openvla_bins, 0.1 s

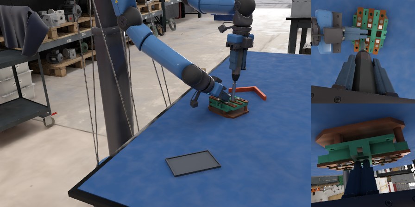R 285 -25 1286, 69 35 64, -57 -29 77, 4. L 313 -145 1215, -3 93 37, 86 -16 49, 31. Base. Camera 559, -6 -92 -39

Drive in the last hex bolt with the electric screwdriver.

128 128 128 128 128 128 19 129 128 129 128 129 126 1 128 128 128
